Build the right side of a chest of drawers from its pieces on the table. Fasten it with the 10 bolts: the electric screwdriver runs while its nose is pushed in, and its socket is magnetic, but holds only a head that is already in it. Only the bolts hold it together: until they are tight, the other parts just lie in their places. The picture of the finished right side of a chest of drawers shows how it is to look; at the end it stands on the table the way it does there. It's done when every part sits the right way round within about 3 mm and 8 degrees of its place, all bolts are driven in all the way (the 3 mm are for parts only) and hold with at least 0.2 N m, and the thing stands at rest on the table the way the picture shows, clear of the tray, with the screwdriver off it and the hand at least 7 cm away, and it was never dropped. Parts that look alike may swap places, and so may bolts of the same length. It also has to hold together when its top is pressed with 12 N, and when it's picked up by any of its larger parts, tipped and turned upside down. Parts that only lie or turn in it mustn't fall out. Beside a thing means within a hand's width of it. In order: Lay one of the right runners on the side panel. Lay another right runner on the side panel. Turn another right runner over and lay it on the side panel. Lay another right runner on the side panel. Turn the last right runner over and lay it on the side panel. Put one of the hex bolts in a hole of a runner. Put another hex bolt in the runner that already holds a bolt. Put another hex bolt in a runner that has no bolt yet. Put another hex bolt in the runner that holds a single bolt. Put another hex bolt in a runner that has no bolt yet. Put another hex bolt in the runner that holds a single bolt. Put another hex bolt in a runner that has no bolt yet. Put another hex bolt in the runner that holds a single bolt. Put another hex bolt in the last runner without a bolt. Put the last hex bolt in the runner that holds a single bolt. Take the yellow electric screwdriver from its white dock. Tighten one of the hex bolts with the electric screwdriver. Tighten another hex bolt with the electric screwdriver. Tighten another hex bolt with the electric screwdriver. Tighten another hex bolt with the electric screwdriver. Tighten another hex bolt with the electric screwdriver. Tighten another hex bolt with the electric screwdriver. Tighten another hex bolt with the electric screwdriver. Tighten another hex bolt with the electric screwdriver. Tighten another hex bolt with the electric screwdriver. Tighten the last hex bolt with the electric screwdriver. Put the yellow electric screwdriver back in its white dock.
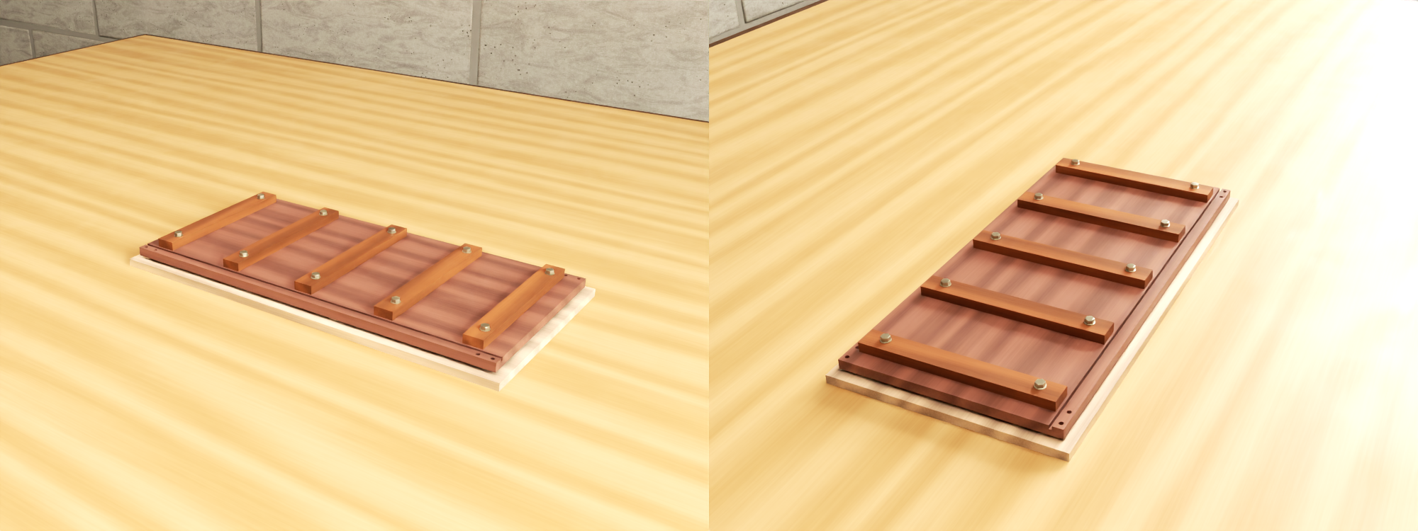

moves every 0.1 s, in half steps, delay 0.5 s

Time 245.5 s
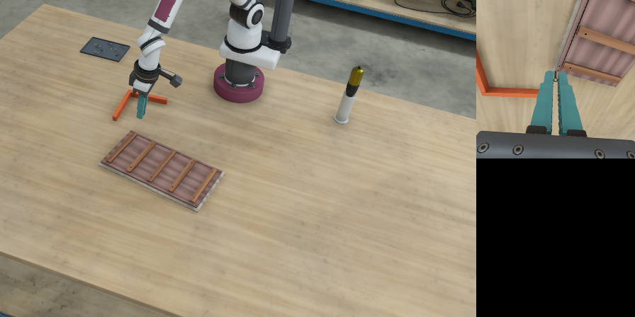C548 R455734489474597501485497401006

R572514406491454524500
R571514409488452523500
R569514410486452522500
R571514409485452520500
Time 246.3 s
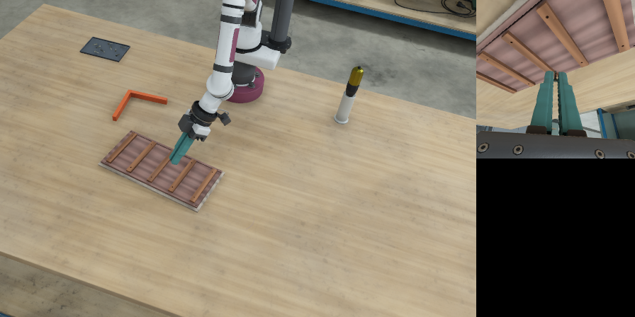C548 R480737452452582470546495412006

hold
R501502497
R497500499500498500500
hold
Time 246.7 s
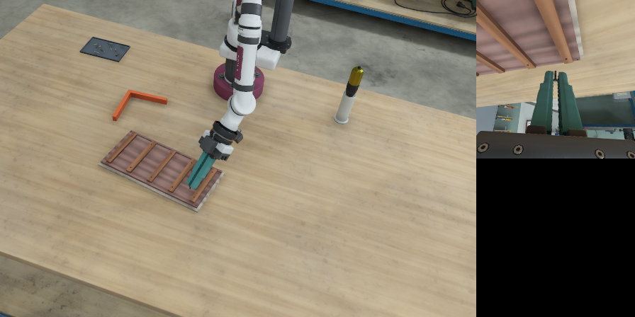C548 R492741437453574451567494426006

R500500500
hold
hold
hold
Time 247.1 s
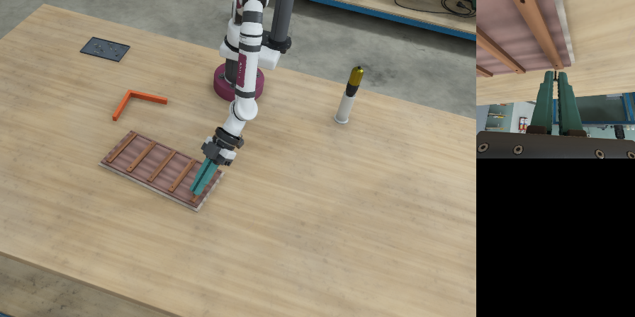C548 R492743436454573450569494428006

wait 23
R502504499
R503508501
R503510501
R502508499
R502506499
hold
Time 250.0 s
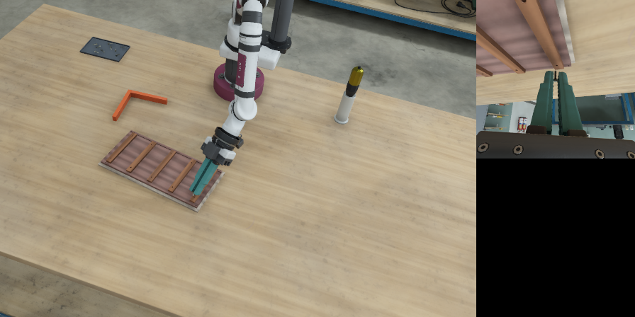C548 R493743436454573450569494428006

R500502500
R499502498
hold
R502502499
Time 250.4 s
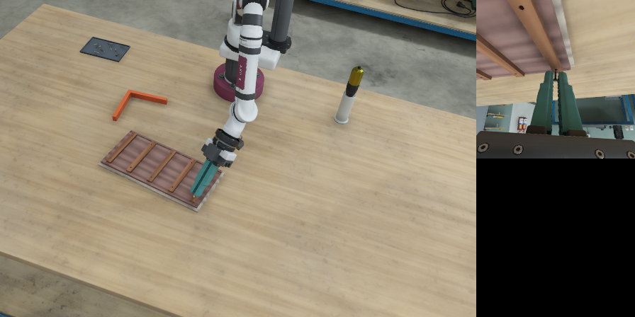C548 R493745436454573450569494428006

R500502500
R498502501
hold
R500502500
hold
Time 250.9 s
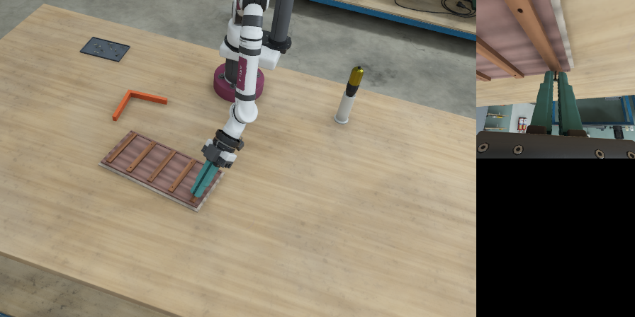C548 R493745436454573450569494428006

hold
hold
hold
hold
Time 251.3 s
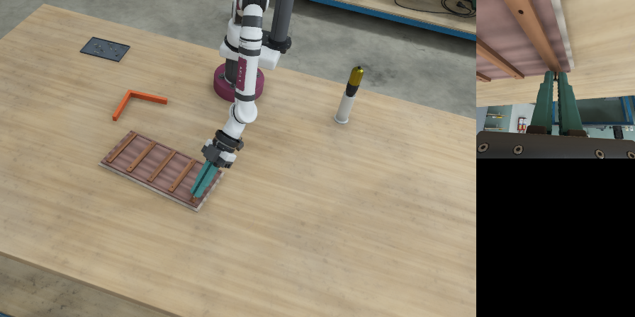C548 R493745436454573450569494428006

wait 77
R499502498
R499502498500500500515
R499502498500500500508
hold
R500500500
R500496500
R501480502503500497500
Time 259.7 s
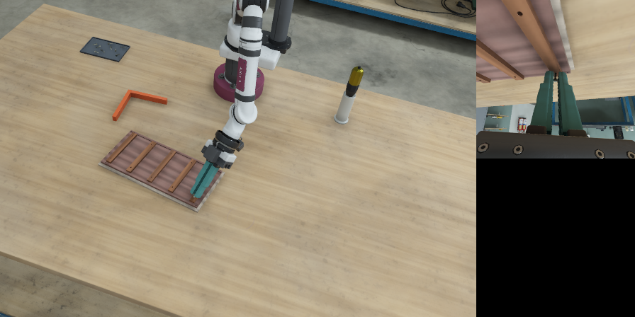C548 R493746436454573450569494428006

R502460505506500493497
R505434522509500491500
R506416539513498490500
R502414558514498487500
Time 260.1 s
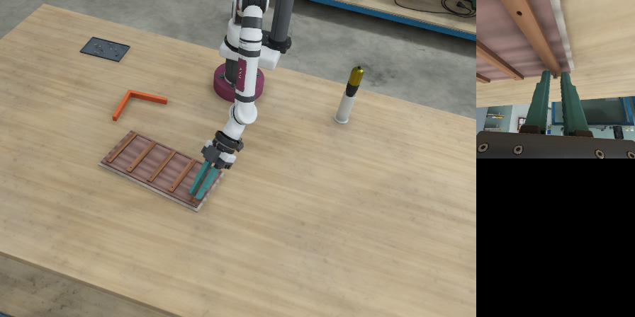C548 R493745436454574450569494428014

R492424576516498486500
R480440588518498486500
R470454595518498486500
R458468598519498485500
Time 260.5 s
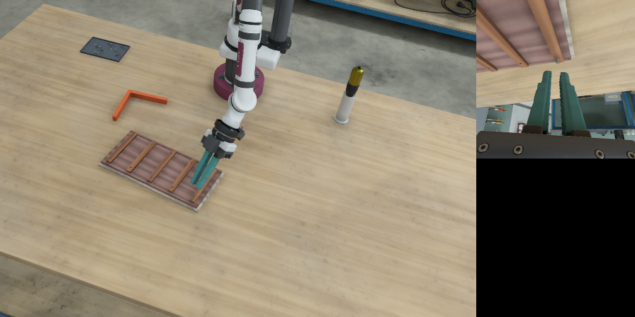C548 R494733440459579454569494428011

R450482599519498485500
R445492601519500485500
R440500601518500486500
R439508598518500487500
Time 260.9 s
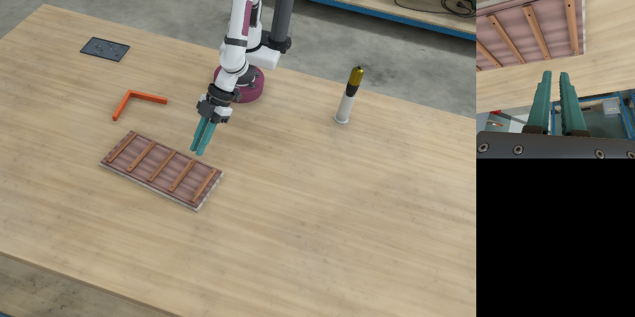C548 R491720457468587462570494429011

R439514593518500487500
R436516592517500488500
R432520594517500488500
R432526594517500490500
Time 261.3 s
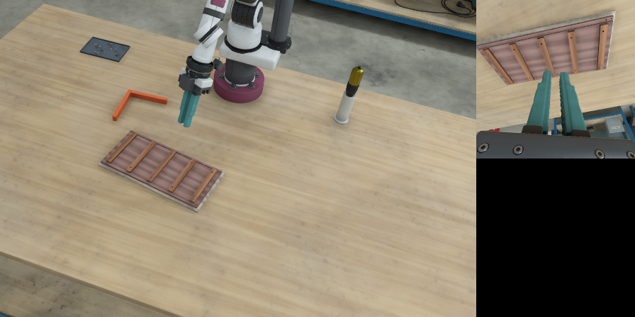C548 R478718481481594473571494429011

R434528593517500490500
R436526592517498490500
R439524593519498489500
R438526596519500489500
